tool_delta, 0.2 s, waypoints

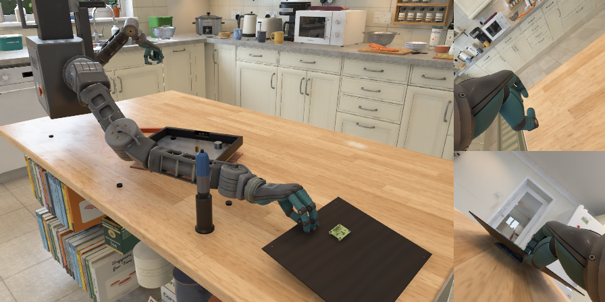R 184 473 711, 56 63 -54, 50 -78 -39, 0, tips 16 41 123, 21 55 125, 5 56 125, -13 53 123. L -386 327 1993, 0 100 0, -74 0 -67, 16, tips 17 -25 107, 17 -68 107, 6 -43 74, -10 -41 66. Base. Camera 521, 0 38 92, 100 1 0

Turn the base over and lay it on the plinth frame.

R500494506502500500500t503530484i498481491m500493497r500499499 L500501500500500500501t500500500i500500500m500500499r500500500 B500500500
